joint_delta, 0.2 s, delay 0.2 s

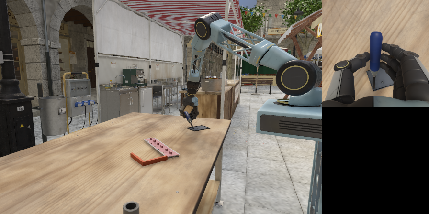R joints 13 55 -29 92 46 21 71, 741 -477 839, 25 -29 -92, -75 -66 1, 25, tips 0 -25 175, 30 23 178, 0 23 177, -30 23 178. Torso joints 511. Base. Camera 82 1012 1177, 51 -84 -16, -86 -52 0

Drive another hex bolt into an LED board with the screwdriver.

R499505488479494520512485t500525489i500486495m500488496r500485495 B500500500
